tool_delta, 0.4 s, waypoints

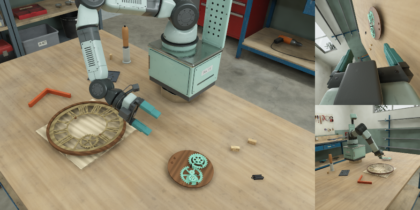R -7 671 755, 83 35 -45, -30 94 17, 94. Camera 791, 1 62 79, 100 -2 0

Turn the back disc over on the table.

R534521594522495498500
